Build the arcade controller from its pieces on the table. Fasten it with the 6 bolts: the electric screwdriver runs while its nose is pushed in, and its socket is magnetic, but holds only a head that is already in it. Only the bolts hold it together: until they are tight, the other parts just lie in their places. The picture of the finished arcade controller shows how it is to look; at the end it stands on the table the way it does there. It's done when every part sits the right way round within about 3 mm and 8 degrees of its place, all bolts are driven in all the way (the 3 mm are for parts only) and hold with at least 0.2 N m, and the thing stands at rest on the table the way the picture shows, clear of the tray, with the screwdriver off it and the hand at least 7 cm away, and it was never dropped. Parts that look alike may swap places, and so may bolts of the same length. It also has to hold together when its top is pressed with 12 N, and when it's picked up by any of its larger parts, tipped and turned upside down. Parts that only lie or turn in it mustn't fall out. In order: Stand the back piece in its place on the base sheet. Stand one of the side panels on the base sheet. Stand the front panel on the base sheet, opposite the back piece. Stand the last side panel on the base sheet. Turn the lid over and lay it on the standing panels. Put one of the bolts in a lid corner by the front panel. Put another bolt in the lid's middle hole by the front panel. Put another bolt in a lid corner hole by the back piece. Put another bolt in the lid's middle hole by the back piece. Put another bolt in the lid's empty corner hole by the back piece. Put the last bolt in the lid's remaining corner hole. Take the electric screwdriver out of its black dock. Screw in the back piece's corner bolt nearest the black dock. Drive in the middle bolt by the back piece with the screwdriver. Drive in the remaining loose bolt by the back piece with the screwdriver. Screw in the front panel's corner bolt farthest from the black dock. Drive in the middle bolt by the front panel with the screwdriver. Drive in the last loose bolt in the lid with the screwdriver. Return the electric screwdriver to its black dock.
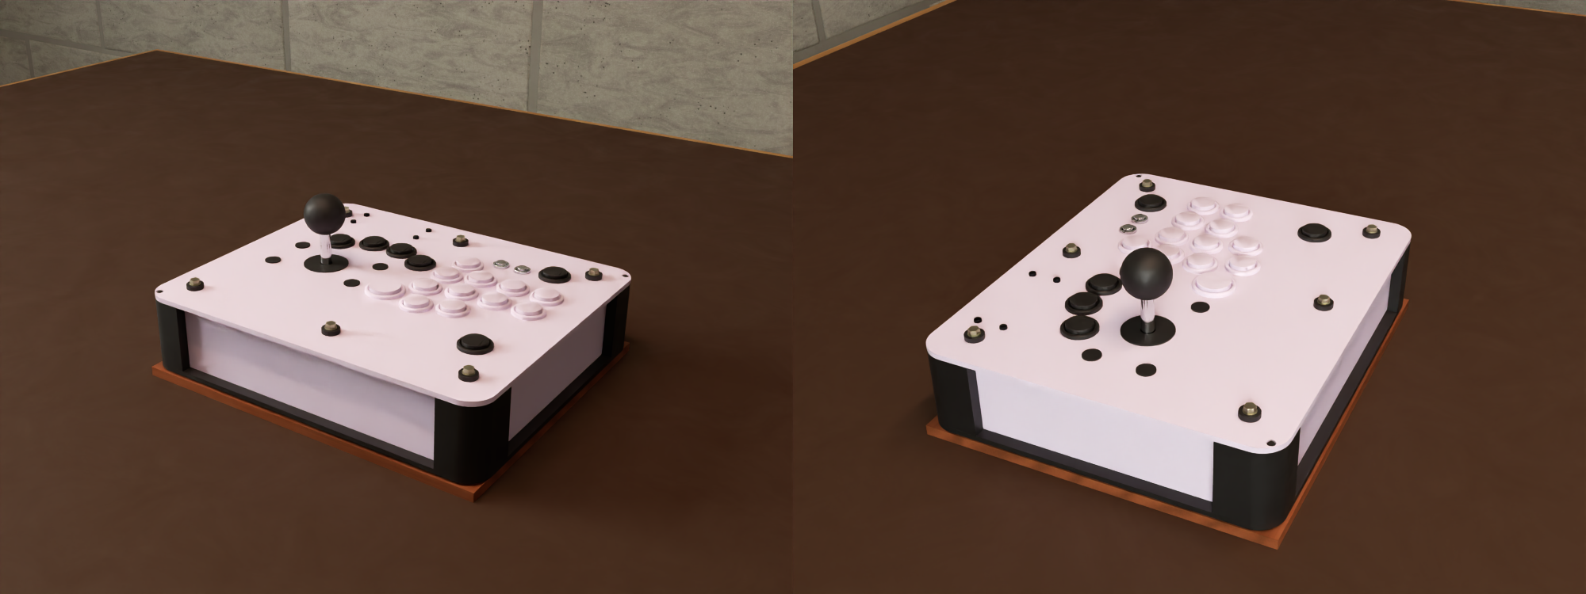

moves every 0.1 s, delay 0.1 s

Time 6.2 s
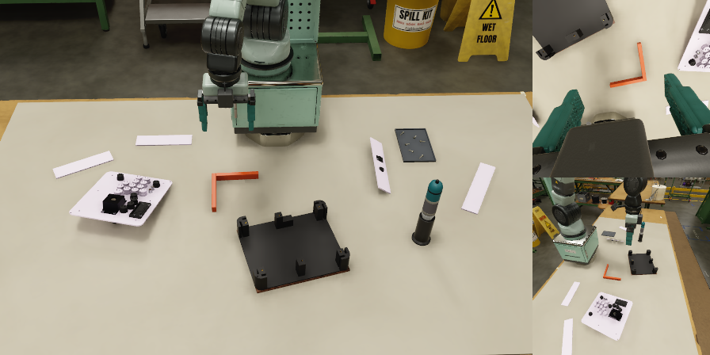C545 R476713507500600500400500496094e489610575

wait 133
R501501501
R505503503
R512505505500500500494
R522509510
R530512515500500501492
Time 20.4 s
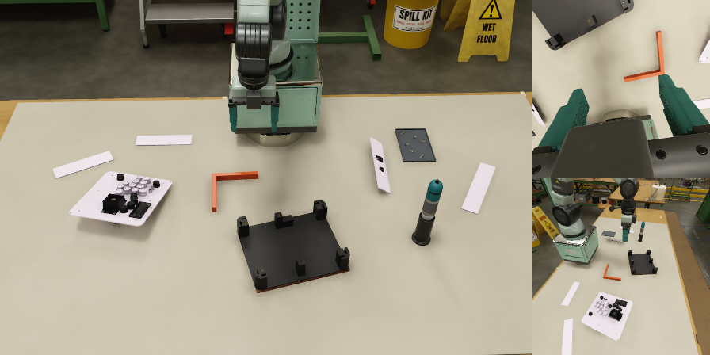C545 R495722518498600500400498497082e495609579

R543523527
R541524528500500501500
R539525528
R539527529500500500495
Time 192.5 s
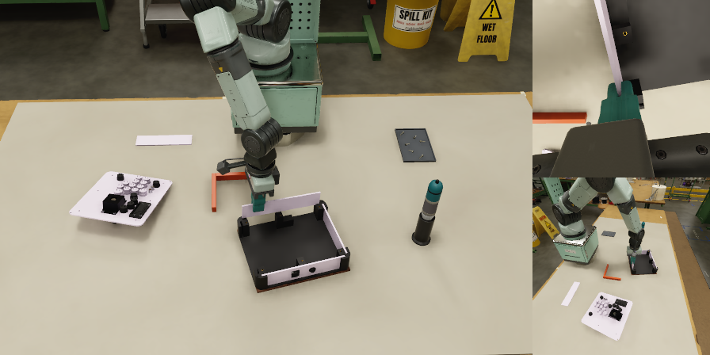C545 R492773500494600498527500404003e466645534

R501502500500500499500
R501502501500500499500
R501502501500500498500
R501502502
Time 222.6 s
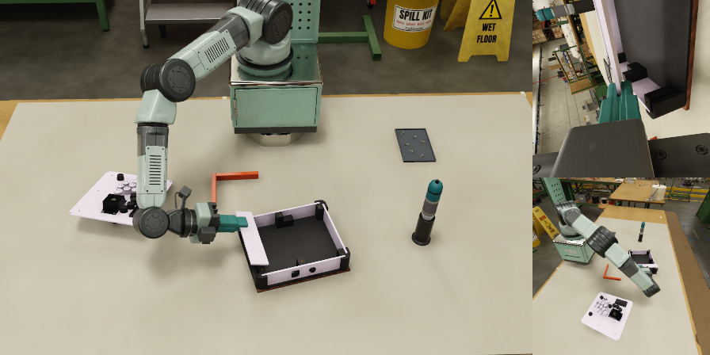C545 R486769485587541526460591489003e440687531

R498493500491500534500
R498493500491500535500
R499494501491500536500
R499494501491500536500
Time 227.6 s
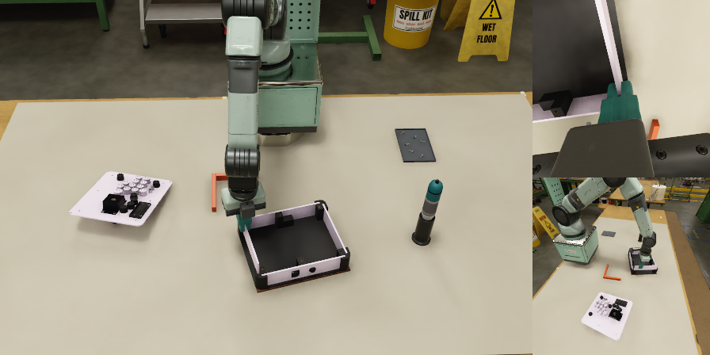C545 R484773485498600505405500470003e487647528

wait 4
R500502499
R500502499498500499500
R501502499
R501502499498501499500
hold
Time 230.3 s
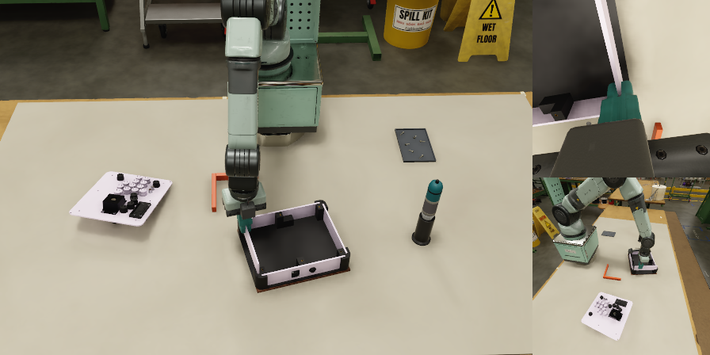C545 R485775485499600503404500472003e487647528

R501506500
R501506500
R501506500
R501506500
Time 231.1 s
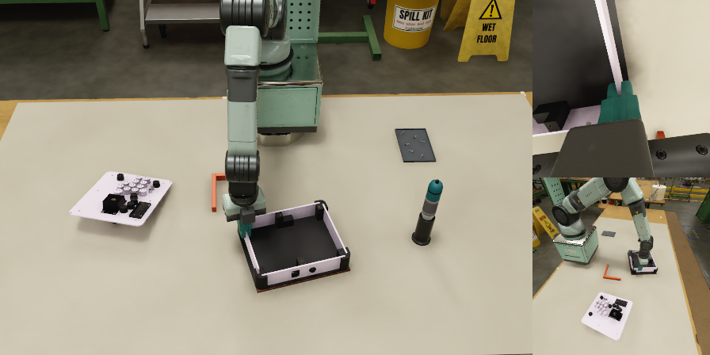C545 R485780485499600502404500472003e487651526

R501505500
R501506500
R500506499
R500506499
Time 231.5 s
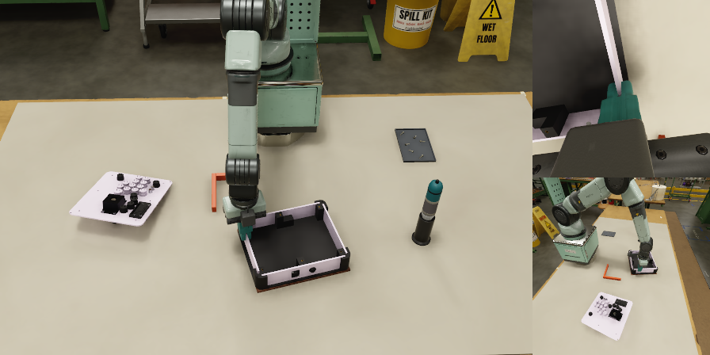C545 R485782485499600502404500472003e487653525

R500506500
R500505499
R500504499
R500500500
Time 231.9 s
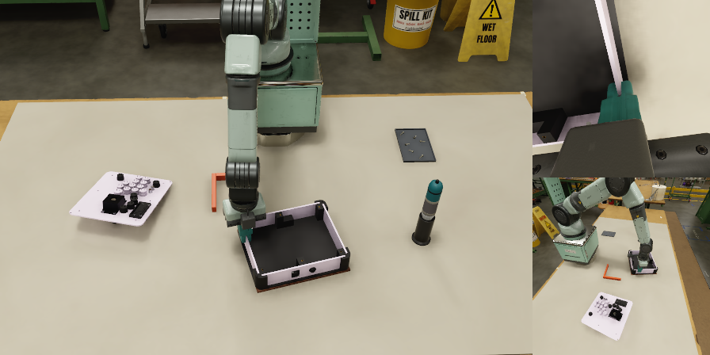C545 R485784485499600503404500472003e487654524

hold
hold
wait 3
R500500499500500500514
R500500499500500500511
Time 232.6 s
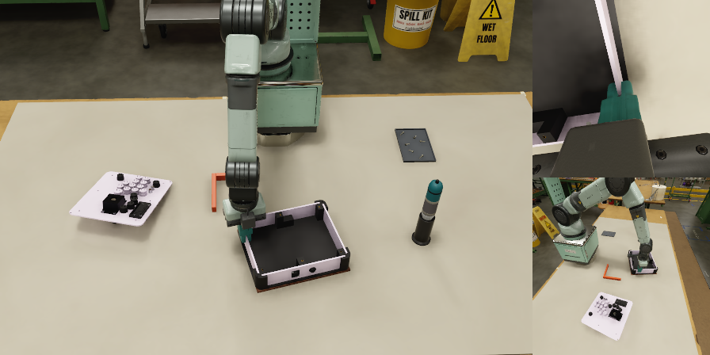C545 R485784485499600502404500471003e487654524

hold
hold
hold
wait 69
R500498500
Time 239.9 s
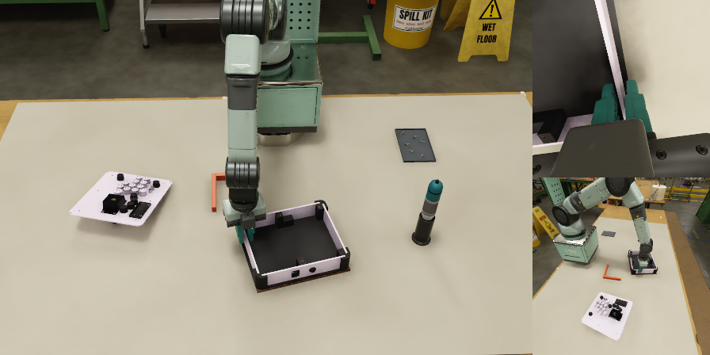C545 R485784485499600502404500471014e487654524

R500495501
R500490501
R500485501500500500503
R495482502499498500500
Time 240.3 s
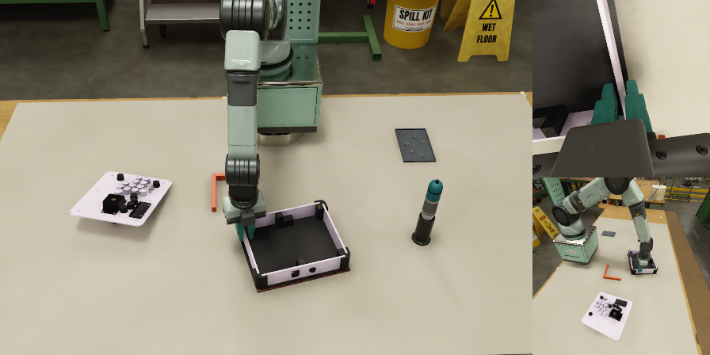C545 R485781485499600502404500471014e487652525

R489481503499496500506
R478482506498492499500
R469483510497488498509
R460487514496485499500
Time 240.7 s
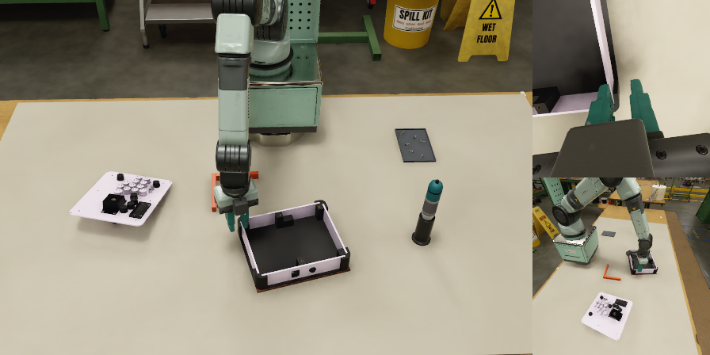C545 R478773487500600500407500464029e483646529

R454489516495482499508
R450490517495481500500
R448490517495481501508
R448490516494481502500
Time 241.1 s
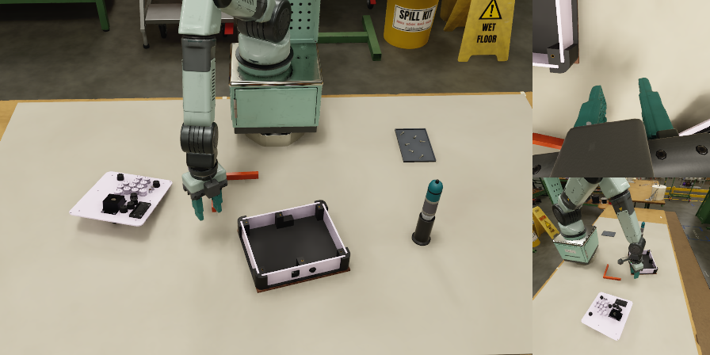C545 R457768494502600492421497439047e462640541

R447491516494481502507
R447491515494481503500
R448492515495481504503
R449492516495482505500
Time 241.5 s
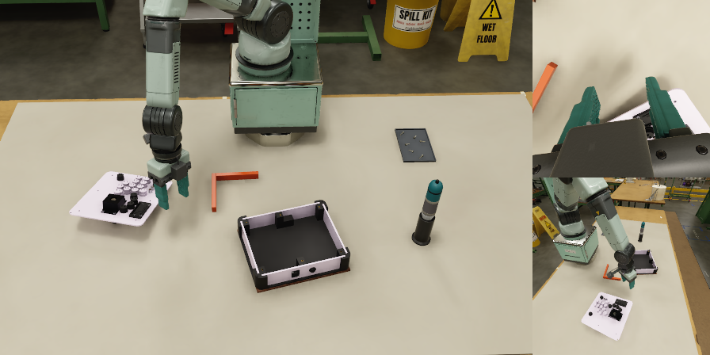C545 R438765500501599485438489422058e449639551

R449493516495482505500
R448492517495483506500
R449492518496483507500
R454495517496485507500
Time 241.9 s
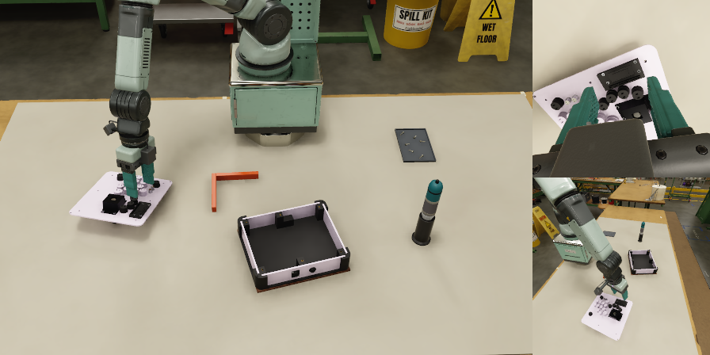C545 R416761507498598478461479410057e435640565

R460499514497487506500
R471503509498491504500
R479506506499494503500
R490507501499497502500
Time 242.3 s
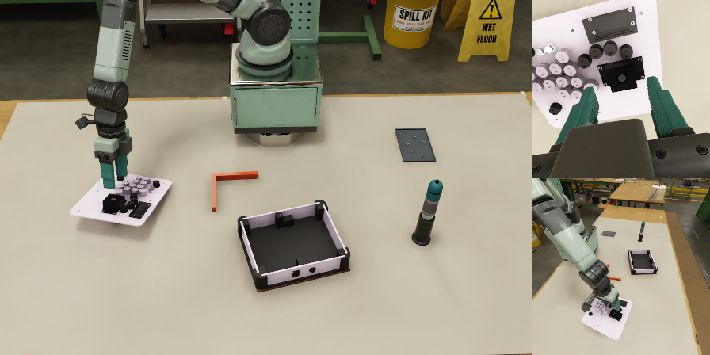C545 R401762512495596474479474406057e426644577

R496507499
R500505498
hold
hold
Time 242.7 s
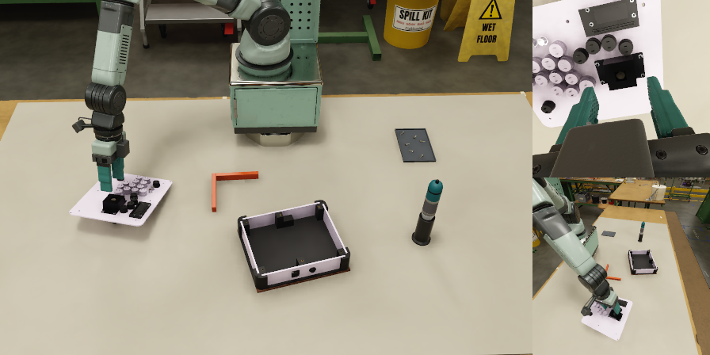C545 R400764512494596474480473406057e425645576

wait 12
R500501500
R500504500
R500508499500500499503
R499514497
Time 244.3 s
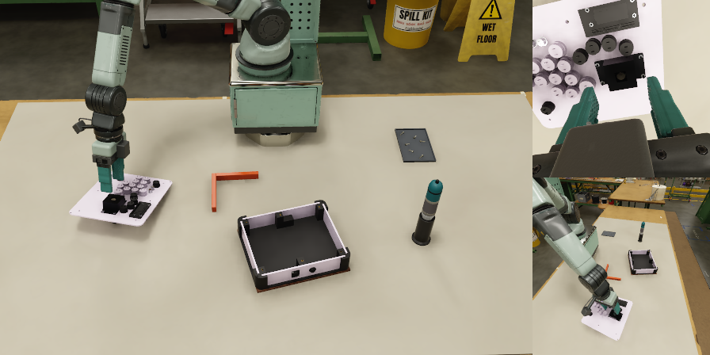C545 R400765512494596474480473406057e425646576

R498519496500500500497
R498520495499499500500
R499519495
R499516496
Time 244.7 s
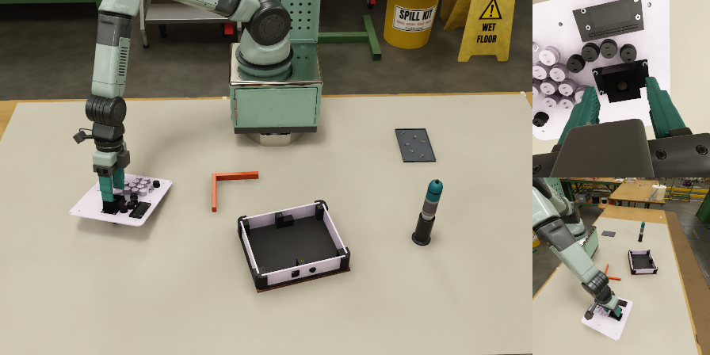C545 R399772510495596473481472406054e422651573

R499512496
R499508498
R500504498
R500501499
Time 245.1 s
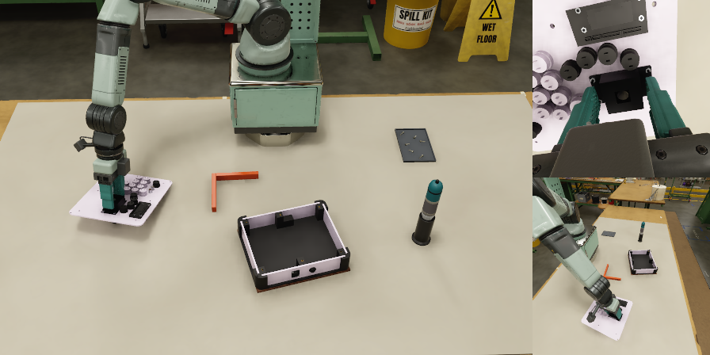C545 R399777509495596473481472406054e421655571

hold
R500500500500500500460
R500500500500500500460
R500500500500500500460
hold
R500500501500500500460
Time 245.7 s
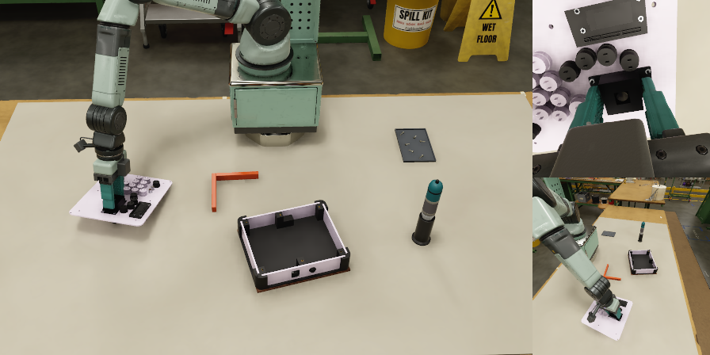C545 R399777508495596473481472406041e421656570

hold
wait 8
R500498500
R500494499500501500500
R502490496501502500500
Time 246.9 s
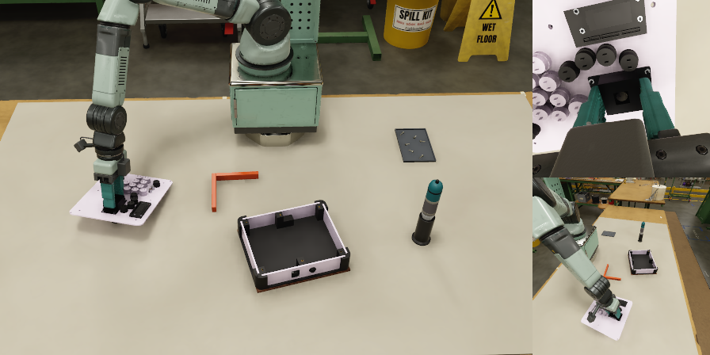C545 R399777509495596472481472406041e421655570

R506487492501504500500
R513484486502508499500
R519484480502511499500
R526487473502515500500
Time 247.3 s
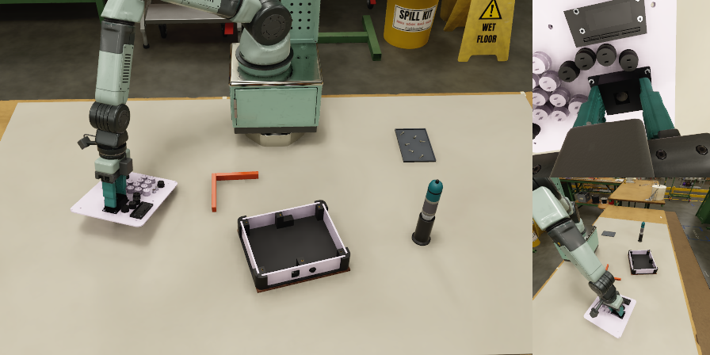C545 R402772504493596474472473408041e425652567

R530492469502517500500
R534495466502519500500
R533498468501518500500
R533502470500516501500
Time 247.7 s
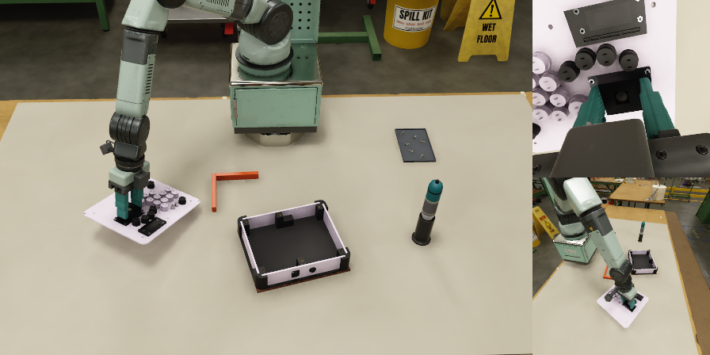C545 R415769491487597478450474417041e440647551

R527506475500513501500
R519509482500509500500
R511510489500506500500
R506508495
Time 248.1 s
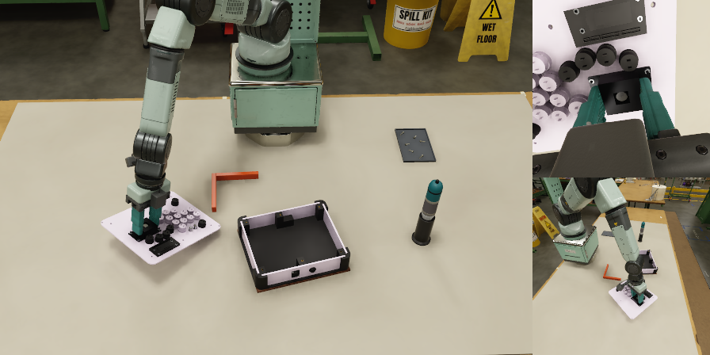C545 R424773482482596479437472428041e455649538

R503505499501501499500
R500502501
hold
hold
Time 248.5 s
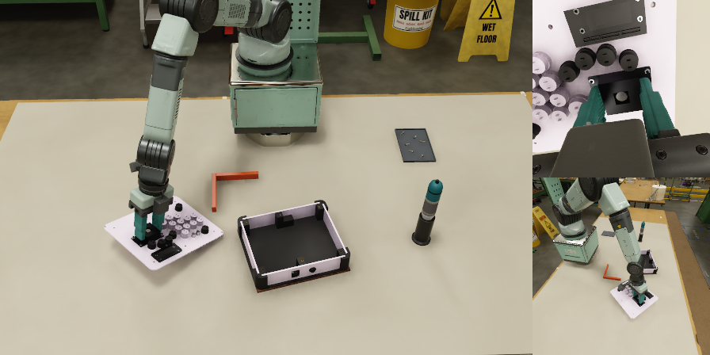C545 R425775481481596480435473429041e457652535

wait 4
R501499500
R501500501
R501501501
R500502500
R500502500
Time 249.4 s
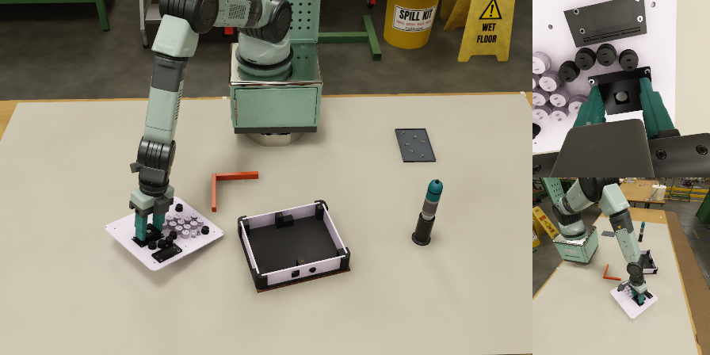C545 R426776481481596480435473429041e456652534

R500501501
R501501501
R501502501
R500498500
hold
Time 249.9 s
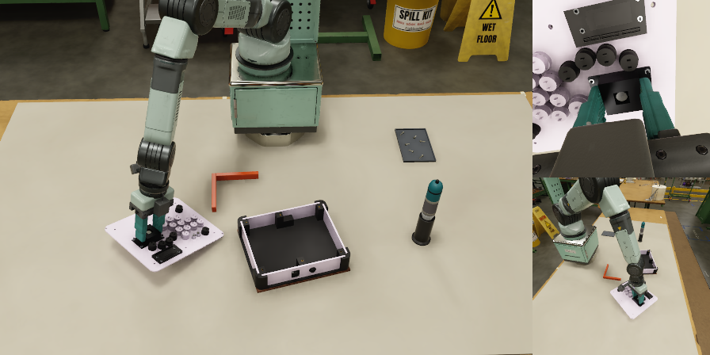C545 R425777481482596480435473429041e456653534

hold
hold
hold
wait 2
R501500500500500500515
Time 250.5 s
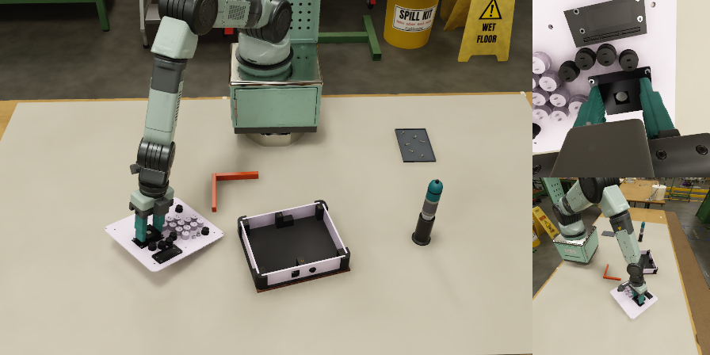C545 R425777481482596480435473429041e456653534

hold
hold
hold
hold
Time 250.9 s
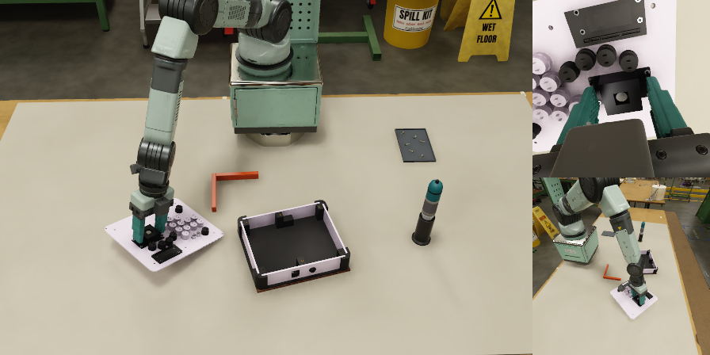C545 R426777481482596480435473429056e456653534

hold
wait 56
R500497501
R501494502
R501489503499501501500
